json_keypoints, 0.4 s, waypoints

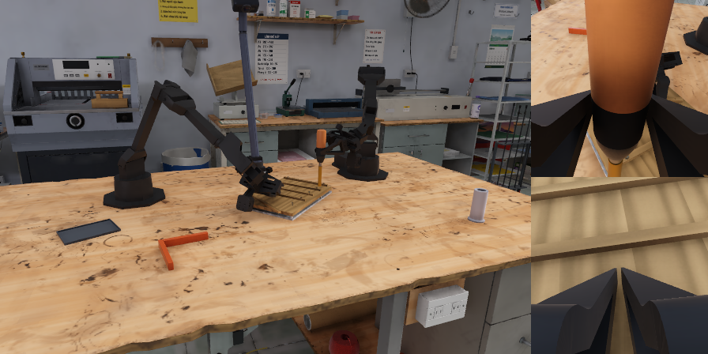R 281 -30 796, -41 62 -67, 84 54 -1, 3. L 335 112 948, 13 -94 -32, -99 -14 1, 30. Camera 1417 -471 1230, -90 33 -29, 34 94 1
{"right": {"points": [330.3, -104.7, 876.3, 271.7, -36.1, 796.4, 290.7, -23.7, 796.2]}, "left": {"points": [319.5, 225.0, 986.5, 310.3, 108.9, 948.2, 359.8, 115.9, 947.8]}}

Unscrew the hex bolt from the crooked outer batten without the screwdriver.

{"right": {"points": [330.1, -104.5, 876.4, 271.6, -36.0, 796.4, 290.6, -23.7, 796.3]}, "left": {"points": [318.4, 371.8, 991.8, 343.8, 259.2, 953.6, 380.4, 274.4, 953.7]}}
